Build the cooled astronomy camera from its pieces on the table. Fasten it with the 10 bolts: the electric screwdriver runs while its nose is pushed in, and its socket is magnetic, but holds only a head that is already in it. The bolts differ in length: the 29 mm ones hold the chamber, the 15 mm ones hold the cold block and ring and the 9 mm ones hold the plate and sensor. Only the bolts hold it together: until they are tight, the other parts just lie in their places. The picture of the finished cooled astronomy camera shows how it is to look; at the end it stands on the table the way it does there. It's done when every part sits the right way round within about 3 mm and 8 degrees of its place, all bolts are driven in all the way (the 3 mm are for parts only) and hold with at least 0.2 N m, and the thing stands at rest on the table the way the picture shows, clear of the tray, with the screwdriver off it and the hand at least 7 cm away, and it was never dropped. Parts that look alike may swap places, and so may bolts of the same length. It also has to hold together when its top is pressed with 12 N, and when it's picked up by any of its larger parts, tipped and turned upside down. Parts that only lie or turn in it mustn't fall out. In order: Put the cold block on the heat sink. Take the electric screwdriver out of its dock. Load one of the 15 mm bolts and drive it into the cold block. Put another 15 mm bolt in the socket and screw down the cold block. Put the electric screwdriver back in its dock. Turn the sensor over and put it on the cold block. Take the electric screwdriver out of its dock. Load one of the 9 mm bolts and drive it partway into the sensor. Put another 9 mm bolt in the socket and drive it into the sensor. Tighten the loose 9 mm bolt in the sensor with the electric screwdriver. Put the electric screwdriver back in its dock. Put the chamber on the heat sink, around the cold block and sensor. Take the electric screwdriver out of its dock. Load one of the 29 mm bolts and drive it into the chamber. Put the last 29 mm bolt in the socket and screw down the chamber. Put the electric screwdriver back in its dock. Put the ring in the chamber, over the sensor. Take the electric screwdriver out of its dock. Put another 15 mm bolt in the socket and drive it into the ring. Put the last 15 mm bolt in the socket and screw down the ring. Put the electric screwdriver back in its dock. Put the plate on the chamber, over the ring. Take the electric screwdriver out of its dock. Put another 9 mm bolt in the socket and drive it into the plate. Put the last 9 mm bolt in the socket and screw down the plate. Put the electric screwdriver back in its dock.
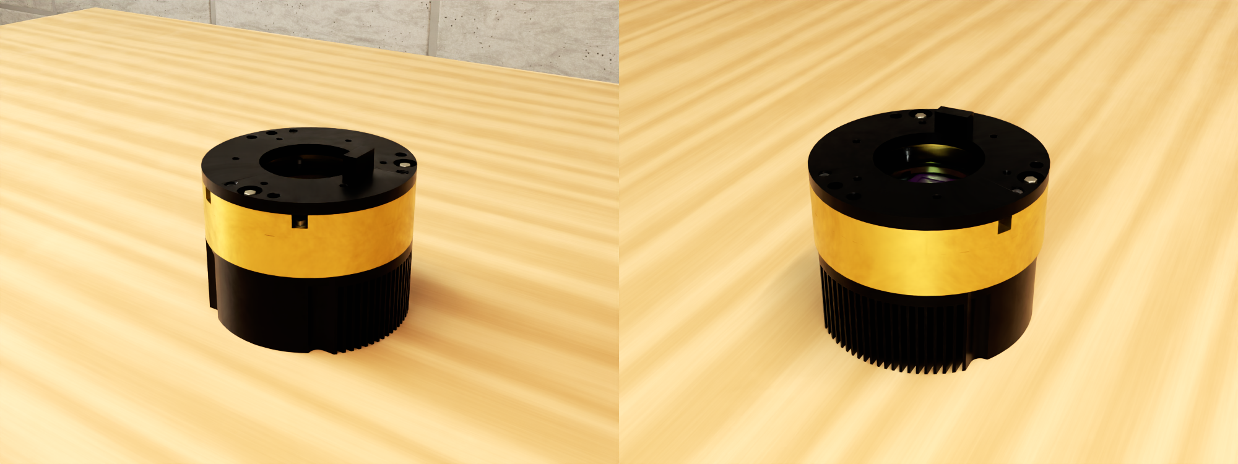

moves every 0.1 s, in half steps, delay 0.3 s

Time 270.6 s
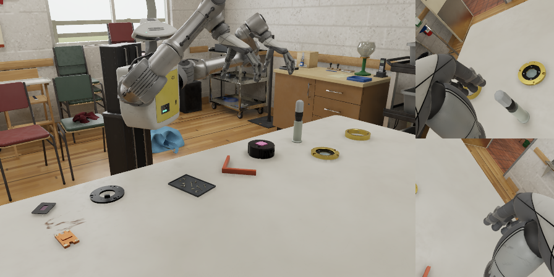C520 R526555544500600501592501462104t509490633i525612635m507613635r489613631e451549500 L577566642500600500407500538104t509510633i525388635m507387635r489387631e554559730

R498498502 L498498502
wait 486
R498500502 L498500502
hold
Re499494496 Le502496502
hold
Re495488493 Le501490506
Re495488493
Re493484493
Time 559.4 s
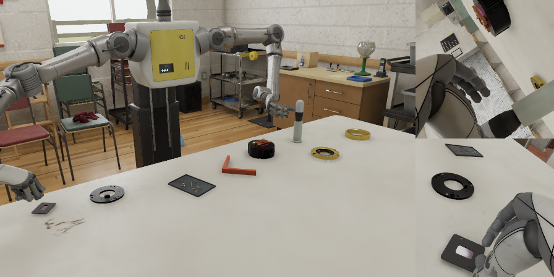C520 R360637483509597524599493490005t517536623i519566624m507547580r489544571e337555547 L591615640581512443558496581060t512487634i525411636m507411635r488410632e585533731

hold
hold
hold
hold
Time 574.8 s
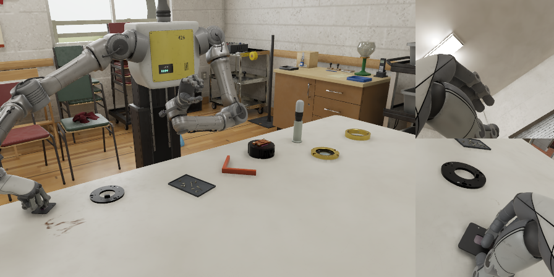C520 R360648488509597524599493491002t518538622i519564624m507549568r489546560e337570555 L491568545557500418501600500026t515470634i526429636m507428635r489457571e529617640

R511466506498498500500t500507497 L520498489
R523462510498496500500t500507498 L508498499
R537460512500496500500t500507498
R550458514500494500500t500507498
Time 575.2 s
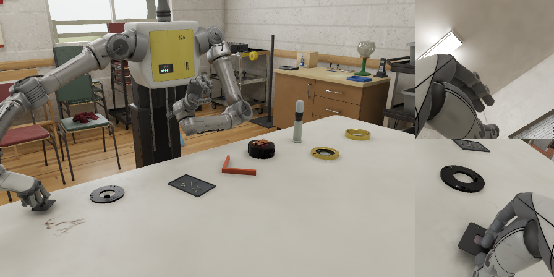C520 R360644488509597524599493491002t518538623i519564624m507549568r489546560e335568556 L499568539557500418500600500026t515470634i526429636m507428635r489457571e534614638

R560460517498492500500t501507498
R568460519498490498500t501507498
R570464519498490498500t501507497
R569464515498492498500t501507497
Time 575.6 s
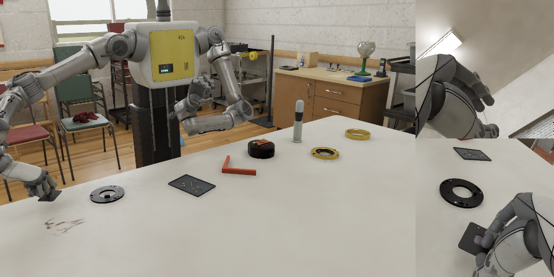C520 R368637489507597524600494495002t518538623i519564624m507549568r489546560e332564558 L500568539557500418500600500026t515470634i526429636m507428635r489457571e535614638

R566462516498492498500t501507497e504488488
R568462517498492498500t501507498
R568462519500492498500t501507498
R568462519500490498500t501506498
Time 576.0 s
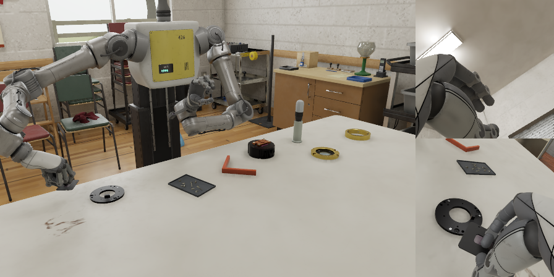C520 R384628493506597523600493502002t518538622i519564624m507549568r489546560e330560558 L500568539557500418500600500026t515470634i526429636m507428635r489457571e535614638

R570462517498490498500t500505499i500494497m500499502r500500501
R570464517498492500500t500505499r500499502
R570462519498492500500m500499503r500499503
R568462521498492498500
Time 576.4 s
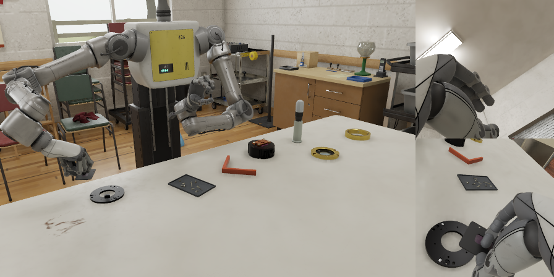C520 R398621496505597522599493510002t518538623i519564624m507549568r489546560e332559555 L500568539557500418500600500026t515470634i526429636m507428635r489457571e534614638

R568462521498490498500t500505498m500500502
R568462519498490498500t500505498
R570460517498492498500t500505498e529500468
R570462517500492498500t500505498
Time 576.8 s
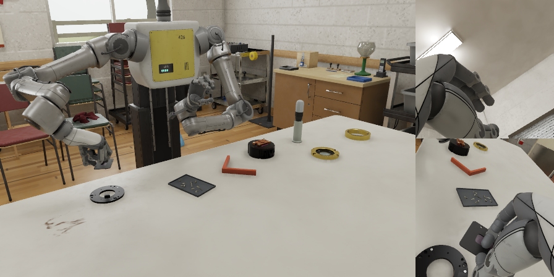C520 R411614499503598521599493515001t518538623i519564624m507548570r489545563e335559552 L500568539557500418500600500026t515470634i526429636m507428635r489457571e534614638

R571462515498492500500t500505498
R571462515498492500500t500505498
R570462517498490498500t500505498
R568462519498490498500t500505498
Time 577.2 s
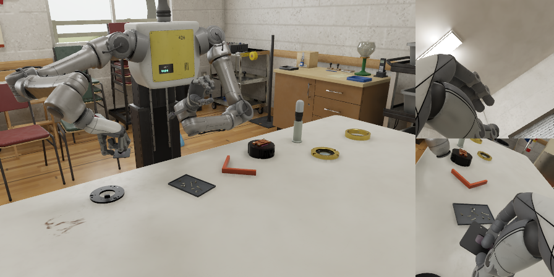C520 R428605503502598521597493523001t518538623i519564624m507548571r489545563e342559544 L500568539557500418500600500026t515470634i526429636m507428635r489457571e534614638

R568462519498490498500t500505498
R564460518498492498500t500505499
R566460518498492498500t500505499
R568462519498492500500t500505499
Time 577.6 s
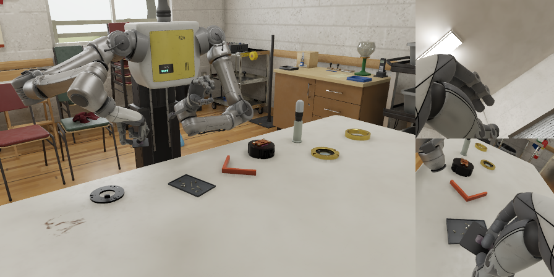C520 R442598506501598520595493530001t518538623i519564624m507548571r489545563e352560537 L500568539557500418500600500026t515470634i526429636m507428635r489457571e534614638

R572462517498490500500t500505498
R570464517498490500500t500505498
R568464517498492498500t500505498
R568462519498492498500t500505498
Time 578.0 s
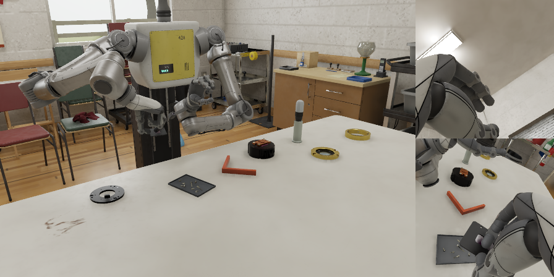C520 R457590509500598518593493536001t518538623i519564624m507548571r489545563e363561530 L500568539557500418500600500026t515470634i526429636m507428635r489457571e534614638

R568462519498492498500t500505498
R570462517498492500500t500505498
R568462517498490500500t500505498
R568462519498490498500t500505498
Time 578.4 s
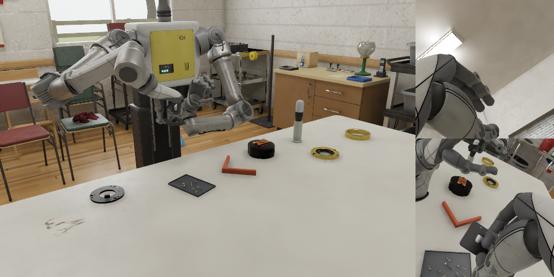C520 R472583512499598518590493542001t518538623i519564624m507548571r489545563e377560524 L500568539557500418500600500026t515470634i526429636m507428635r489457571e534614638

R568462519498492498500t500505499
R566464516498492500500t500505499
R562464516498492500500t500505499
R556468517498492500500t500505498
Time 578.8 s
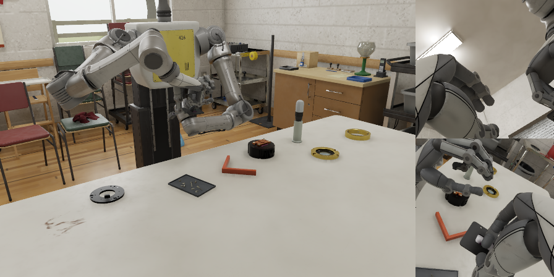C520 R486575515498599517587493549001t518538623i519564624m507548571r489545563e392557519 L500568539557500418500600500026t515470634i526429636m507428635r489457571e534614638

R544474515498494498500t500505498
R529482511t500505498
R513490506t499505498
R505494505t499505498
